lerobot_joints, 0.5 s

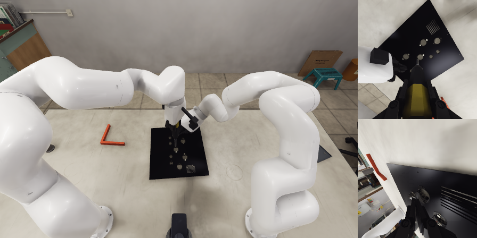R joints 11 34 12 112 58 51 -21, 494 2 42, -25 70 -67, -14 -71 -69, 6. L joints 35 3 6 118 0 59 97, 419 19 201, 0 0 -100, -83 56 0, 33. Camera -82 0 806, 66 0 -75, 0 -100 0
{"right_j1.pos": 11.1, "right_j2.pos": 34.4, "right_j3.pos": 12.3, "right_j4.pos": 111.6, "right_j5.pos": 58.3, "right_j6.pos": 50.9, "right_j7.pos": -21.4, "right_grip.pos": 7, "left_j1.pos": 34.6, "left_j2.pos": 2.7, "left_j3.pos": 6.3, "left_j4.pos": 118.4, "left_j5.pos": 0.0, "left_j6.pos": 59.0, "left_j7.pos": 96.9, "left_grip.pos": 37}

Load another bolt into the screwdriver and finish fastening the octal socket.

{"right_j1.pos": 11.3, "right_j2.pos": 35.2, "right_j3.pos": 12.3, "right_j4.pos": 111.4, "right_j5.pos": 58.3, "right_j6.pos": 50.5, "right_j7.pos": -21.4, "right_grip.pos": 7, "left_j1.pos": 34.6, "left_j2.pos": 3.0, "left_j3.pos": 6.3, "left_j4.pos": 118.9, "left_j5.pos": -0.1, "left_j6.pos": 58.1, "left_j7.pos": 97.0, "left_grip.pos": 0}
